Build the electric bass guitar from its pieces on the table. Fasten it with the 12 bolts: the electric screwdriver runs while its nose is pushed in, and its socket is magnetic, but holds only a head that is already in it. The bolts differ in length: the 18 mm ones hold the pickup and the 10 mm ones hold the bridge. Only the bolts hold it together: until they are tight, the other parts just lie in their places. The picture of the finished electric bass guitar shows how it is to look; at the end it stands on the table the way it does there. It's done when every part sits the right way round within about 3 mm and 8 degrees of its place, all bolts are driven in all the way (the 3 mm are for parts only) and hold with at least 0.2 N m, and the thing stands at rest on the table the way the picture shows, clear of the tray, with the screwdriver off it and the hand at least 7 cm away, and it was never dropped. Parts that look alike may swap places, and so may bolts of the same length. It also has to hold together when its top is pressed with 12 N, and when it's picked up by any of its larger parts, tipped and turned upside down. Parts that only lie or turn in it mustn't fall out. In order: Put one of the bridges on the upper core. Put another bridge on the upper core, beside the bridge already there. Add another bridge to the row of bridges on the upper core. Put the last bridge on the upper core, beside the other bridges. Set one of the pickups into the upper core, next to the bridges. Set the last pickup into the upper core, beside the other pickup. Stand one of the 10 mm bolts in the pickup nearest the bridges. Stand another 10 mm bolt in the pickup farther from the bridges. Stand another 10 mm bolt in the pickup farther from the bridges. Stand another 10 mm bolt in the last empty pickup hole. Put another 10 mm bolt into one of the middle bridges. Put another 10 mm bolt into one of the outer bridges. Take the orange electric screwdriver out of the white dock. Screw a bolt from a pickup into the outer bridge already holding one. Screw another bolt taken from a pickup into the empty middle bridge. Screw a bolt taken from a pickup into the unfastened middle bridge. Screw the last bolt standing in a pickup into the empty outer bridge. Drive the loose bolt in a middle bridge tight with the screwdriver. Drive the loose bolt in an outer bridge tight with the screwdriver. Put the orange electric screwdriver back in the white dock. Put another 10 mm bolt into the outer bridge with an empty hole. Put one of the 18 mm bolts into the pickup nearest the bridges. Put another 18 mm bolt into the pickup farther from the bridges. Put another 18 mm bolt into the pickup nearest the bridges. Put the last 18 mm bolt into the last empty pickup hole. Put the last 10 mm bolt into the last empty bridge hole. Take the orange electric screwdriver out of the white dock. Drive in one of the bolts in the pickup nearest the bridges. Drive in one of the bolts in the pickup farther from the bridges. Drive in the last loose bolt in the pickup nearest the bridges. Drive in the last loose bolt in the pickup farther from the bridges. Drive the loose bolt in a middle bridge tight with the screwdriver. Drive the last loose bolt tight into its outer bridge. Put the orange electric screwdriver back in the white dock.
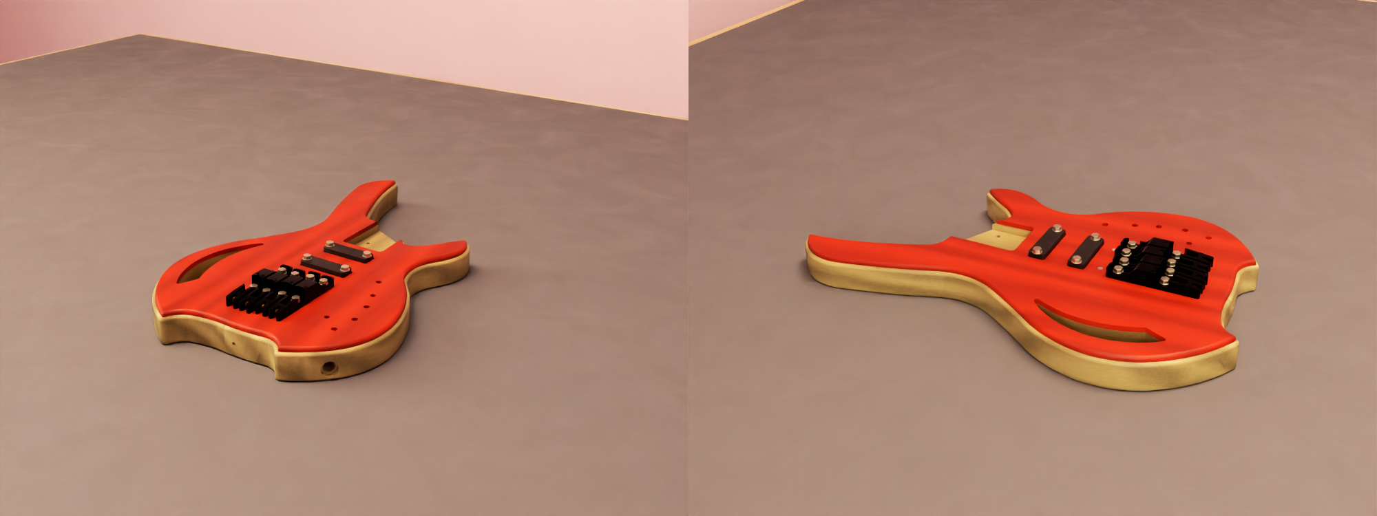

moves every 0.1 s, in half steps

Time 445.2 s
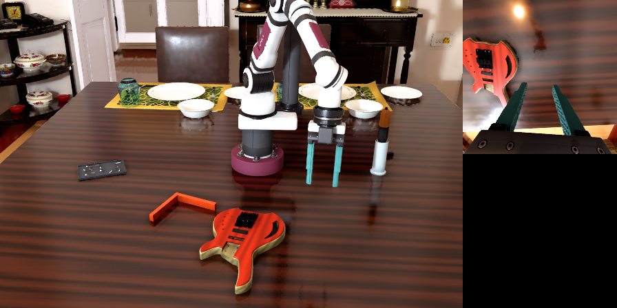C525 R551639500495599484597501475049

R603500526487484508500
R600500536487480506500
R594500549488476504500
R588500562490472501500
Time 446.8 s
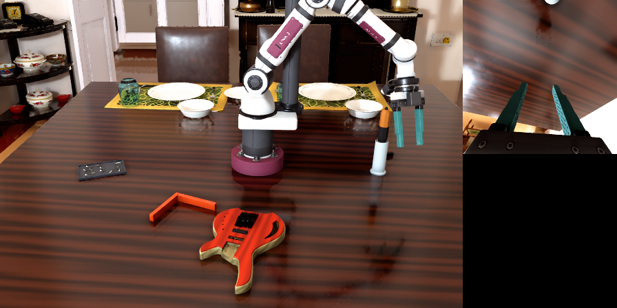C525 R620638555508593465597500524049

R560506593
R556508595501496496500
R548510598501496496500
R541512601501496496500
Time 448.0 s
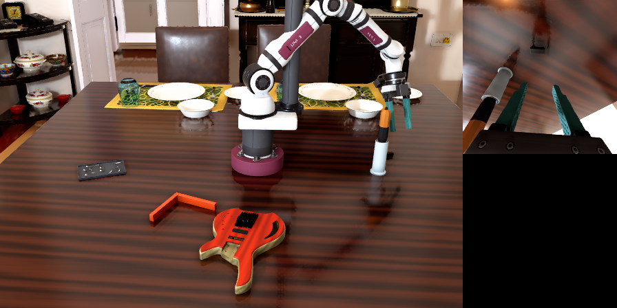C525 R632653614513593467594498533049

R470568543505496503500
R478564527505498503500
R486556516
R493544509
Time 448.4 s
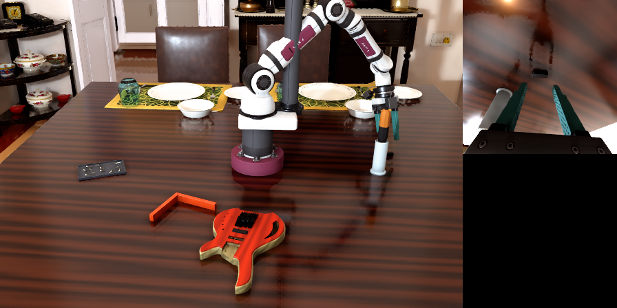C525 R627666621512594469594499535049

R495534505
R496524503500498502500
hold
hold
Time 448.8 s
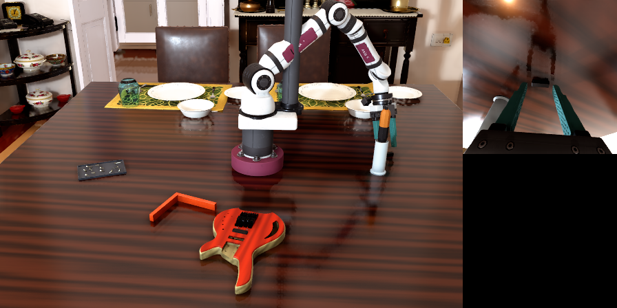C525 R626671622512594469594500535049

hold
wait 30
R500502502
R500508502
R500514502
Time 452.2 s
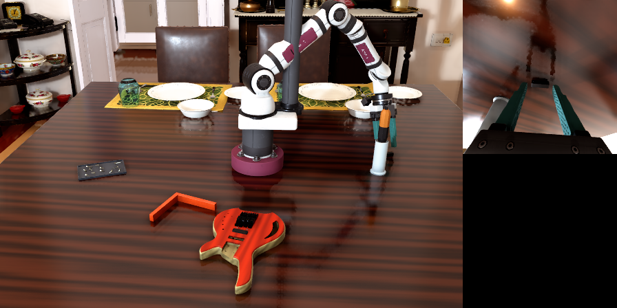C525 R626671622512594469594500535049

R502518500
R504520499
R502518500
R500516500
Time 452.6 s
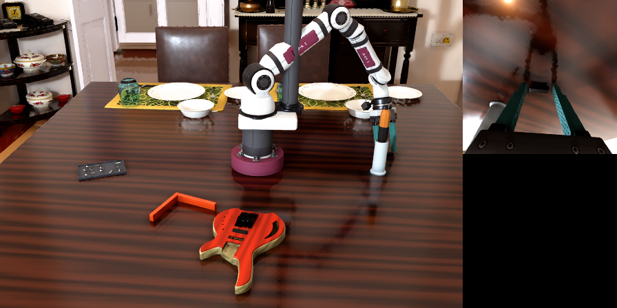C525 R627675622512594469594500535049

R500510500
R500504500502500498484
hold
R500502500500500500500
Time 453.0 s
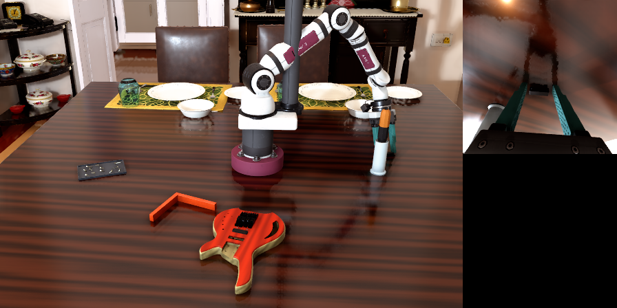C525 R627677622512594469594499535047

hold
R500502500500500500492
hold
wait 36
R500498500
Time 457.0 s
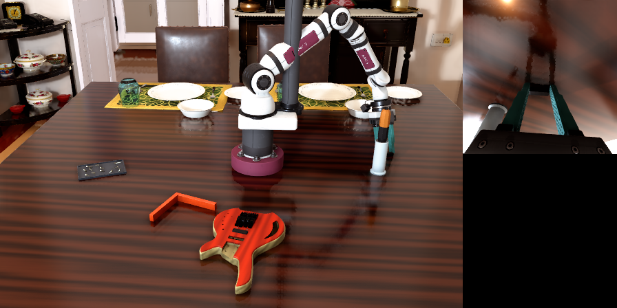C525 R627677622512594469594499535038

R500490500
R502476500
R504460497
R507446493500502502500
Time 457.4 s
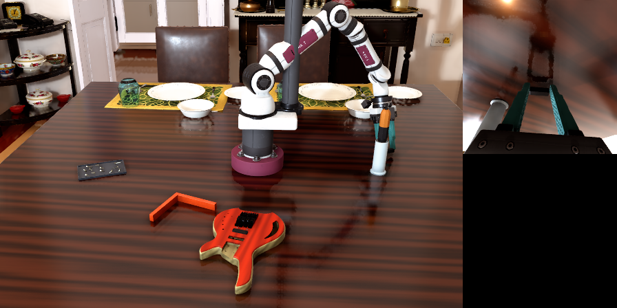C525 R627672622512594470594499535038

R512430482502504502500
R518422471507504503500
R526420458511504505500
R530426443515506506500
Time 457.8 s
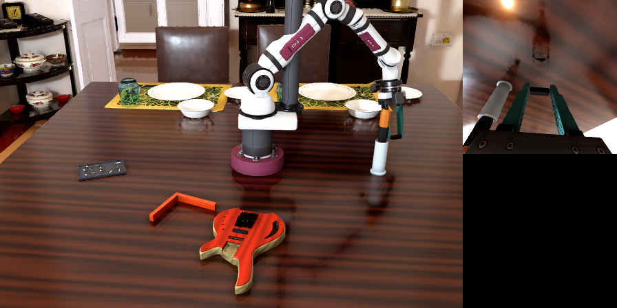C525 R631656616510596474594499533038

R529436431523504507500
R524448424529502506500
R517462421533502505500
R511476420535504507500
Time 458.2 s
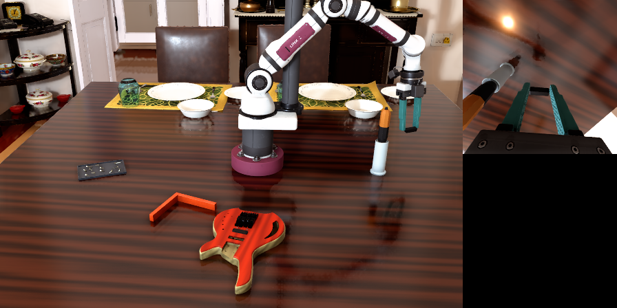C525 R635645601505600494595497530038

R502490417535504507500
R490498419536506509500
R473500423534508509500
R457498427534508509500
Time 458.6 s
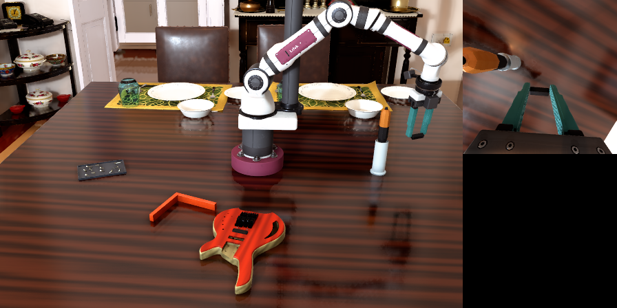C525 R633644584499598521597495525038

R442498435534508511500
R430498445534508511500
R415498456534508509500
R406496463536508509500
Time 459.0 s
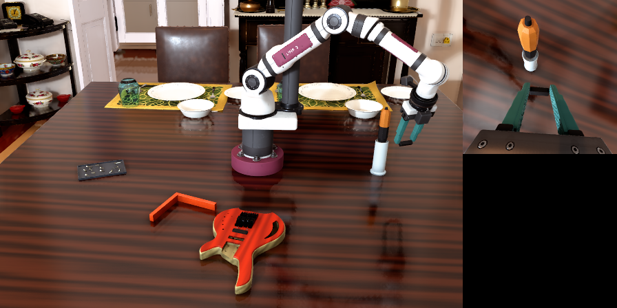C525 R619643573497589545598495517038

R400496468536506509500
R400498468536506509500
R400496466536506509500
R402496463536506509500
